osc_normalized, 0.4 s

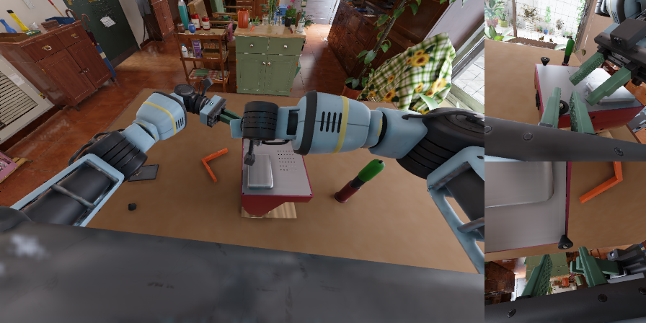R 562 37 242, 67 18 -72, -26 97 0, 42. L 603 68 243, -25 -94 -22, -97 26 0, 15. Base. Camera 157 8 604, 60 6 -79, 11 -99 0

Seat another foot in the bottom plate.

[0.000, 0.000, 0.000, 0.000, 0.000, 0.000, 0.24, 0.022, 0.100, 0.038, 0.038, -0.021, 0.007, 0.72, 0.000, 0.000, 0.000]
